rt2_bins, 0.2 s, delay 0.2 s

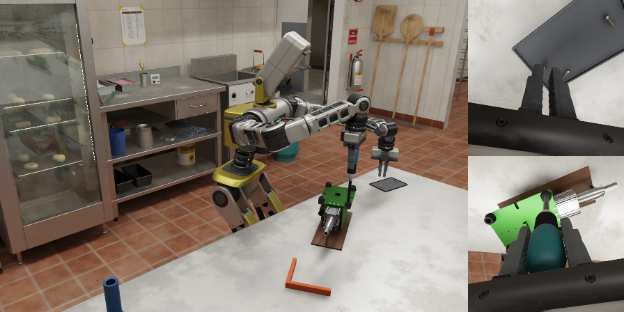R 487 -223 274, 1 0 -100, -1 -100 0, 35. L 511 253 62, 0 -1 -100, 98 20 0, 9. Base. Camera 799 -1554 798, -47 81 -35, 86 51 -1

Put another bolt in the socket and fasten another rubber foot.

0 128 128 128 128 128 128 197 128 128 128 128 128 128 233 128 128 128
